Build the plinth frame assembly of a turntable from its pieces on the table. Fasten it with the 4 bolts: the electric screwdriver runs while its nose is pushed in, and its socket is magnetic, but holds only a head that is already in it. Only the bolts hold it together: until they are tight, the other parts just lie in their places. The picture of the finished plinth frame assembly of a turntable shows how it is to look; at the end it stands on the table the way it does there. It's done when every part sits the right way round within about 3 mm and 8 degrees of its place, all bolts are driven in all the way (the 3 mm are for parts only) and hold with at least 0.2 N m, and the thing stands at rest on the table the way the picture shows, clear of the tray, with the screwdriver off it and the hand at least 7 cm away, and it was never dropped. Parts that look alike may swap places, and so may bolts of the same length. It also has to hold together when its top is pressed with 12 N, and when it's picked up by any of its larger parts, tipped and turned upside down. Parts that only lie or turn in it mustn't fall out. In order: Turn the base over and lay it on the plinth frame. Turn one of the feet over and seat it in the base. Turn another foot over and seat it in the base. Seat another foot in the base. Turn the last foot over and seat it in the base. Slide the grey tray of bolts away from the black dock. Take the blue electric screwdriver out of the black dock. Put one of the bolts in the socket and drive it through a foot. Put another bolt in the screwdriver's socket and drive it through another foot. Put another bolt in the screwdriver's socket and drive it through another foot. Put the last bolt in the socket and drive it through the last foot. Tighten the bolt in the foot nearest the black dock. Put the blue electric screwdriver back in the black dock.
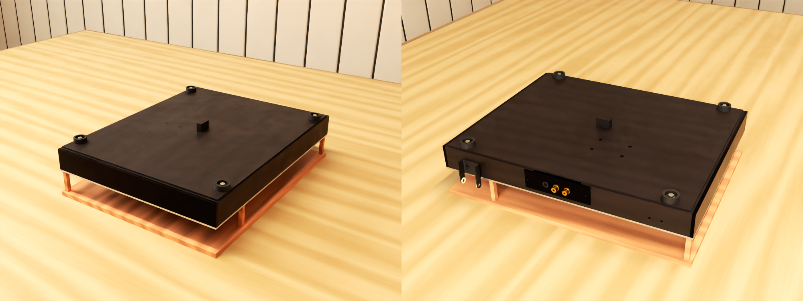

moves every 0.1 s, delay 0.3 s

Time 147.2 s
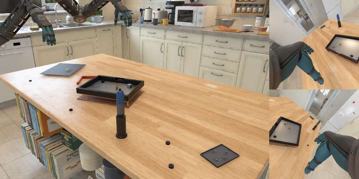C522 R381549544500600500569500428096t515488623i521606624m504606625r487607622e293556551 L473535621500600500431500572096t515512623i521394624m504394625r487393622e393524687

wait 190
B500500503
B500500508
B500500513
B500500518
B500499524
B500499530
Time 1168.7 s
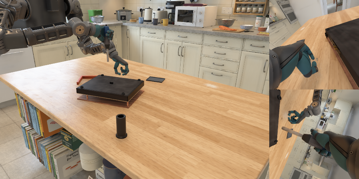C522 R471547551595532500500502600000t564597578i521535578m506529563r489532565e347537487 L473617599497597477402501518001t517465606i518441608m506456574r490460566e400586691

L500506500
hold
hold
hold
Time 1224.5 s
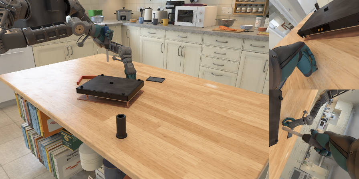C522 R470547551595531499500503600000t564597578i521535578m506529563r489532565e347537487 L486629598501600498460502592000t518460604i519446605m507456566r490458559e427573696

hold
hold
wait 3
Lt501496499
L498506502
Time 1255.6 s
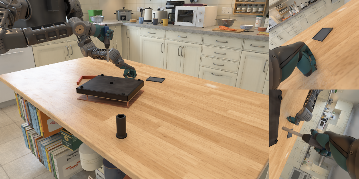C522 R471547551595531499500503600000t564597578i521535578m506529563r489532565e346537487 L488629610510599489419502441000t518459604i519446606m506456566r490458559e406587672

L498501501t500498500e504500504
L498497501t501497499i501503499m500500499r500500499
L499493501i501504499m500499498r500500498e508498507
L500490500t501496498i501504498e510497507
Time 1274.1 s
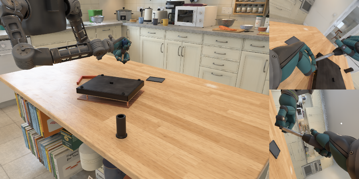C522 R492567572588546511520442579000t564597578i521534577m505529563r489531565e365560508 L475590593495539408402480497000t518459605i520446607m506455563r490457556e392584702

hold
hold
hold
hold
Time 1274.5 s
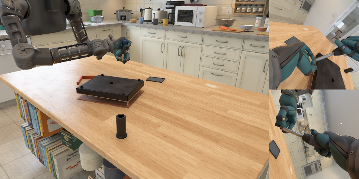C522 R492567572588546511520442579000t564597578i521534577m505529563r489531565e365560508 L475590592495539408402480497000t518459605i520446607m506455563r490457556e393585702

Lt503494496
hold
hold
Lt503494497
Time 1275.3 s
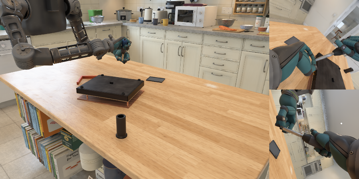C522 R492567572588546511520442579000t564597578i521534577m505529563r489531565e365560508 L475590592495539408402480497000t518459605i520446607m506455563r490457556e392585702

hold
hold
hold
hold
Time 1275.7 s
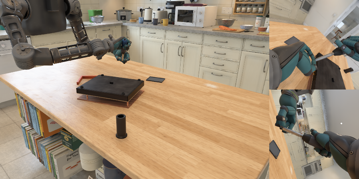C522 R492567572588546511520442579000t564597578i521534577m505529563r489531565e365560508 L475590592495539408402480497000t518459605i520446607m506455563r490457556e392585702

hold
hold
hold
hold
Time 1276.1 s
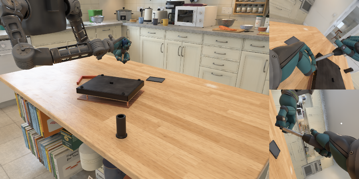C522 R492567572588546511520442579000t564597578i521534577m505529563r489531565e365560508 L475590592495539408402480497000t518459605i520446607m506455563r490457556e392585702

hold
hold
Ri501500495
hold
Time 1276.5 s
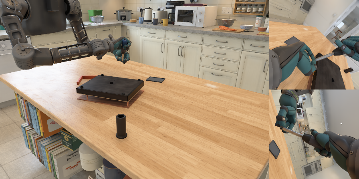C522 R492567572588546511520442579000t564597578i521534577m505529563r489531565e365560508 L475590592495539408402480497000t518459605i520446607m506455563r490457556e392585702

hold
hold
hold
hold
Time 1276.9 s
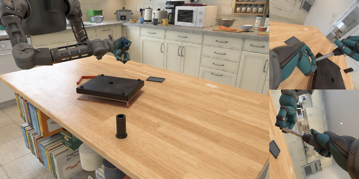C522 R492567572588546511520442579000t564597578i521534577m505529563r489531565e365560508 L475590592495539408402480497000t518459605i520446607m506455563r490457556e392585702

hold
hold
hold
hold
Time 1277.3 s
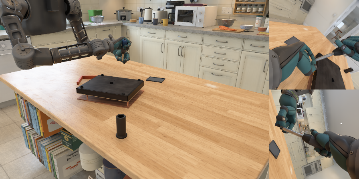C522 R492567572588546511520443579000t564597578i521533577m505529563r489531565e365560508 L475590592495539408402480497000t518459605i520446607m506455563r490457556e392585702

hold
hold
hold
Lt502495498i500504498
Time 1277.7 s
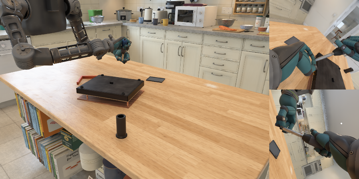C522 R492567572588546511520443579000t564597578i521533577m505529563r489531565e365560508 L475590592495539408402480497000t518459605i520446607m506455563r490457556e392585702

Ri500500495 L500497498t502496498
L500498499t502497499i500503499
L501501500t502498499i500502499m500500501
L501503501r500500501
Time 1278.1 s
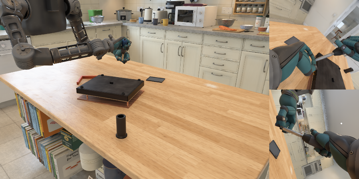C522 R492567572588546511520443579000t564597578i521533577m505529563r489531565e365560508 L475590592495539408402480497000t518459605i519446607m506455563r490457556e392585702

L501504502m500500502
L500504503m500500502r500501502
L500505504t501499499m500500502
L500507505m500500502r500501502
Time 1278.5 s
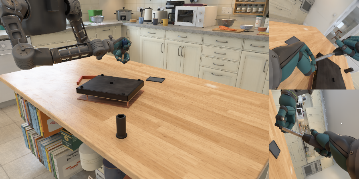C522 R492568572588546511520443579000t564597578i521533577m505529562r489531565e365560508 L475591593495538408402480497000t517459605i519446607m506455563r490457556e392584703

L499507505
L499506505i500501500
L499505504m500500501r500500501
Lt499499501
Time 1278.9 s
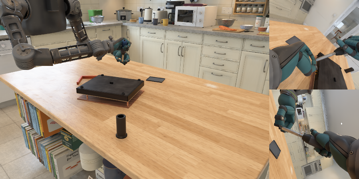C522 R492568573588546510520443579000t565596578i521533577m505529563r489531565e365560509 L475593595495538408402480497000t518460605i519446607m506456566r490458559e392584704

L500502501t499500501
Lt500499500m500500501
R500499500 L500500500i500502499
hold
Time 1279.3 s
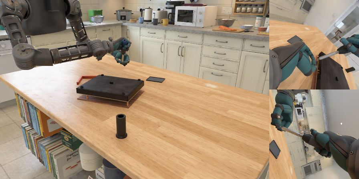C522 R492568573588546510520443579000t565596578i521533577m505529563r489531565e364560509 L474595596495538408402480497000t518459605i519447607m506456567r490459560e391583706

hold
hold
hold
hold
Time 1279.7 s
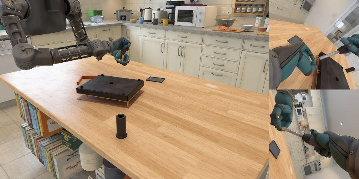C522 R492568573588545510520443579000t565596578i521533577m505529563r489531565e365560508 L474595596495538408402480497000t518459605i519447607m506456568r490458560e391583706

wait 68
R500500495499500500500 L503500500501500500500
R501499489497499500500 L507501501503501499500
R501498479494499499500 L515503503507501498500i500501500m500500501r500500501
R503496470492498498500 L524506504511502498500t500501500i500499500m500500502r500501503
R503497460489497497500 L532508504514503497500t499507501i499494500m500499504r500501505
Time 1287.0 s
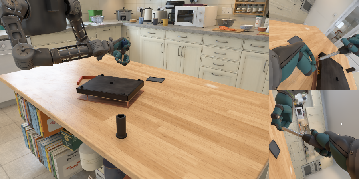C522 R491568572589545510520443580000t565596578i521533577m505529563r489531565e364560508 L475595596495539408402480497000t518459605i519447607m507456568r490458560e391583706

R504497452486497497500 L538511504517503497500t499504501i499495500r500501505
R504498447484497497500 L541512506519503496500t500509501i499492500m500500502
R503499445483497496500 L542512506519504496500t500505501i499497501m500500502
R501500445484496496500 L543512508519504496500t500508501i499494500
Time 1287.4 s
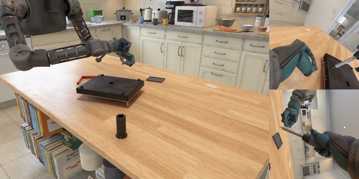C522 R492567559590543507515453587000t565596578i521533577m505529563r489531565e362562508 L485598598493554416401484498000t517462606i519443607m507455571r490460564e401582705

R500500444484496497500 L542512509519503497500t500503500i500498500m500500501
R500500442484496497500 L541512508519503496500t500505500i499494500m500501501
R500502443483497496500 L542512506519503496500t500502499i500498500
R500504450485497497500 L542512505519503496500t500504500i500496500
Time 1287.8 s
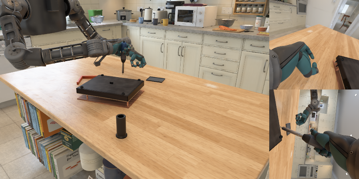C522 R493567537592539502508474596000t565596578i521533577m505529563r489531565e360559504 L502604602493574433401490499008t517470607i518437608m507455573r490460566e417577701

R500504460487497498500 L541512505519504496500i500498500
R500503471491498498500 L540513505519504496500t500502500
R500504481494499499500 L540513505519503496500
R499504490497500500500 L534514504517502496500
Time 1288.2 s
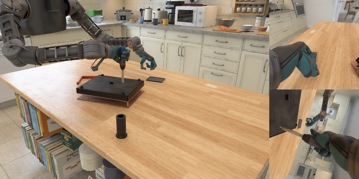C522 R493568515594534499502496600000t565597578i521533577m505529562r489531565e360554501 L519610605494589456400495502014t517474606i518433608m507456574r490460566e430572693

L528514503513502497500
L520513502509502498500
L512510500506501498500
L505506499
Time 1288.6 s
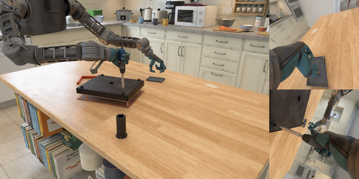C522 R493569508595531498501504600000t565597578i521533577m505529562r489531565e361552500 L534616608498598479400499506015t517475606i517432608m507456574r490460566e441565681

L501502499
L500500500500500500500
hold
hold
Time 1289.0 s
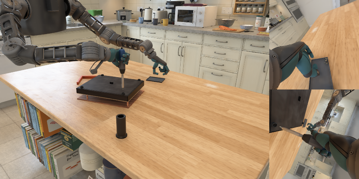C522 R493569508595532498501504600000t565597578i521533577m505529562r489531565e361553500 L539619608499599486400500507015t517475606i517432608m507456574r490460566e444562674

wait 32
R501500499
R501501499
R501502500
R500503500
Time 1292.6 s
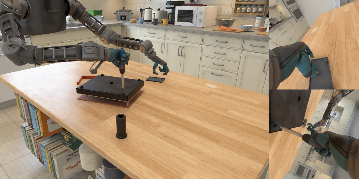C522 R493569508595532498501504600000t565597578i521533577m505529562r489531565e361553500 L539619608499599486400500507015t517475606i517432608m507456574r490460566e444562674

R500505500
R500505500
R501505500
R501504500
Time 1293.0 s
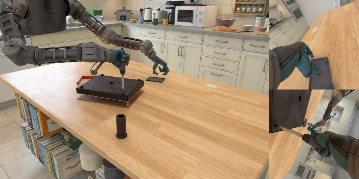C522 R493570508595532498501503600000t565597578i521533577m505529562r489531565e361553500 L539619608499599486400500507015t517475606i517432608m507456574r490460566e444562674

R501505500
R501505500
R501504500
R501502500
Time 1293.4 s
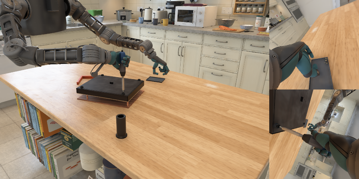C522 R493573508595532498501503600000t565597578i521533577m505529562r489531565e362554501 L539619608499599486400500507015t517475606i517432608m507456574r490460566e444562674

R501502500
R500502500
R500502500
R500503500
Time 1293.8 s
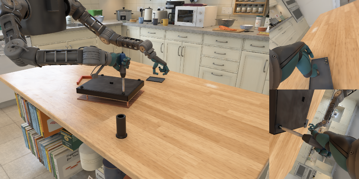C522 R494575508595532498501504600000t565597578i521533577m505529562r489531565e362554502 L539619608499599486400500507015t517475606i517432608m507456574r490460566e444562674

R500500500
hold
hold
hold
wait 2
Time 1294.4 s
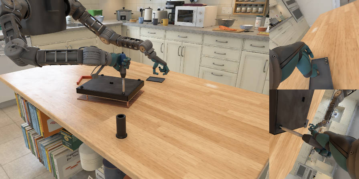C522 R494575508595532498501504600000t565597578i521533577m505529562r489531565e362554502 L539619608499599486400500507015t517475606i517432608m507456574r490460566e444562674

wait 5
R500499500
R500498500
R500498499
R499498499
hold
hold
R500500500
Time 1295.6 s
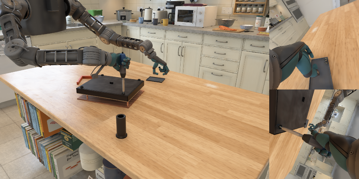C522 R494575508595532498501504600000t565597578i521533577m505529562r489531565e362554502 L539619609499599486400500507015t517475606i517432608m507456574r490460566e444562674

R501501500
R500502499
hold
R499502499
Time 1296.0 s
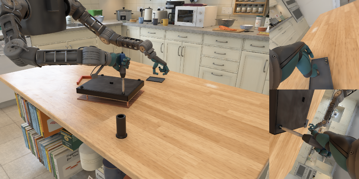C522 R493575508595532498501504600000t565597578i521533577m505529562r489531565e362554502 L539619608499599486400500507015t517475606i517432608m507456574r490460566e444562674

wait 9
R500500500
R499498500
hold
R500498499
hold
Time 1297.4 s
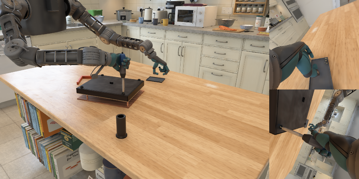C522 R494575507595532498501503600000t564597578i521533577m505529562r489531565e362554502 L539619608499599486400500507015t517475606i517432608m507456574r490460566e444562674

hold
R500500500
R500501500
R500502500
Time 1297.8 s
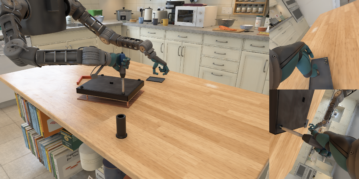C522 R493574507595532498501504600000t565597578i521533577m505529562r489531565e362554502 L539619608499599486400500507015t517475606i517432608m507456574r490460566e444562674

R501501500
hold
hold
hold
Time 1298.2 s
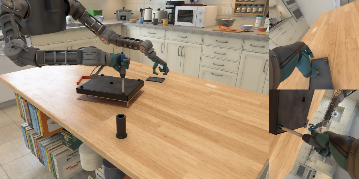C522 R493575507595532498501503600000t565597578i521533577m505529562r489531565e362554502 L539619608499599486400500507015t517475606i517432608m507456574r490460566e444562674

hold
hold
R500500500
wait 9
R500500500
R500501500
hold
R500501500
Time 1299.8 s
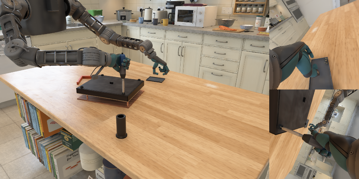C522 R494575507595532498501504600000t565597578i521533577m505529562r489531565e362554502 L539619608499599486400500507015t517475606i517432608m507456574r490460566e444562674

R500501500
R500502499
R500502499
R500502500
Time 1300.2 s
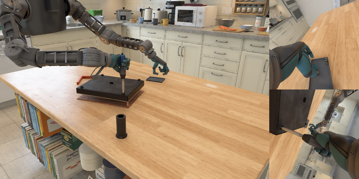C522 R493576507595532498501504600000t565597578i521533577m505529562r489531565e362555502 L539619608499599486400500507015t517475606i517432608m507456574r490460566e444562674

R500503501
R500504501
R500500500
R499499500
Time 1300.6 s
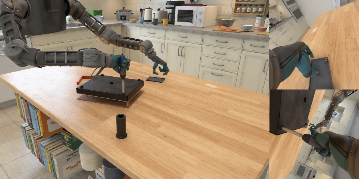C522 R494576507595532498501503600000t565597578i521533577m505529562r489531565e362555502 L539619608499599486400500507015t517475606i517432608m507456574r490460566e444562674

hold
hold
hold
hold
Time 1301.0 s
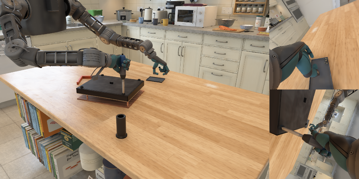C522 R494576507595532498501504600000t565597578i521533577m505529562r489531565e362555502 L539619608499599486400500507015t517475606i517432608m507456574r490460566e444562674

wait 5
R501500500
R502500500
R502500501
R501500502
R500500503
R498500501i500500495
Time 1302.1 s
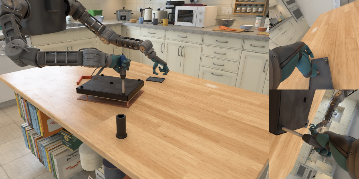C522 R494576507595532498501503600000t565597578i521533577m505529562r489531565e363555502 L539619608499599486400500507015t517475606i517432608m507456574r490460566e444562674

R498500499
R498501497
R500501497
R502501498
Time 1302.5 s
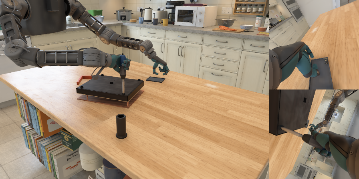C522 R494576508595532498501504600000t565596578i521533576m505529562r489531565e362555502 L539619608499599486400500507015t517475606i517432608m507456574r490460566e444562674

R503501500
R503500502r500502495
R501500503
R499500503
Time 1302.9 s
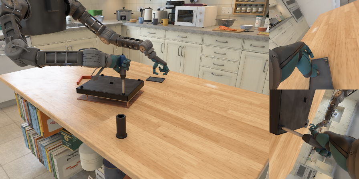C522 R494576507595532498501503600000t564597578i521533576m505529562r489531565e363554502 L539619608499599486400500507015t517475606i517432608m507456574r490460566e444562674

R497501501
R497501500i501500495
R498501498
R500501499
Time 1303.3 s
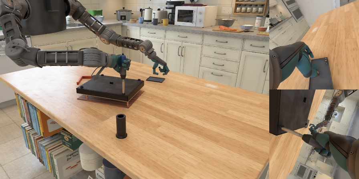C522 R494577508595533498501504600000t565596578i521533576m505529562r489531565e363554502 L539619608499599486400500507015t517475606i517432608m507456574r490460566e444562674

R501501500
R501502501
R501503501
R501504501
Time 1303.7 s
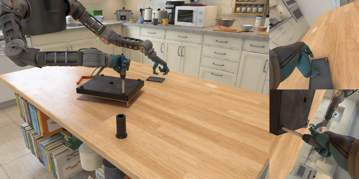C522 R494576507595532498501504600000t565597578i521533576m505529562r489531565e362555502 L539619608499599486400500507015t517475606i517432608m507456574r490460566e444562674

R501505500
R500505500
hold
hold
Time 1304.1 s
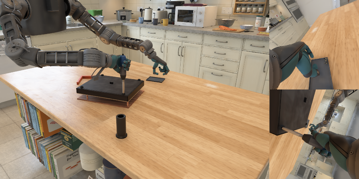C522 R494577507595533498501503600000t565597578i521533576m505529562r489531565e363554502 L539619608499599486400500507015t517475606i517432608m507456574r490460566e444562674

hold
hold
hold
hold
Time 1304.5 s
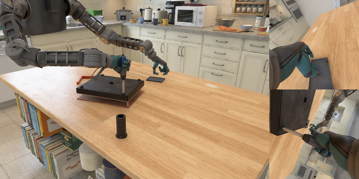C522 R494577507594533498501503600000t565597578i521533576m505529562r489531565e363554503 L539619608499599486400500507015t517475606i517432608m507456574r490460566e444562674

hold
hold
hold
hold
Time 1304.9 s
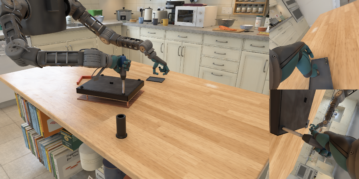C522 R494577507594533498501503600000t565597578i521533576m505529562r489531565e363554503 L539619608499599486400500507015t517475606i517432608m507456574r490460566e444562674

hold
hold
hold
hold
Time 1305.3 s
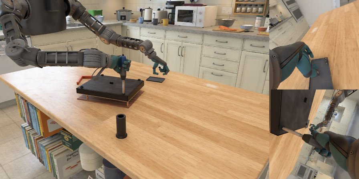C522 R494577507594533498501503600000t565597578i521533576m505529562r489531565e363554503 L539619608499599486400500507015t517475606i517432608m507456574r490460566e444562674

hold
hold
hold
hold
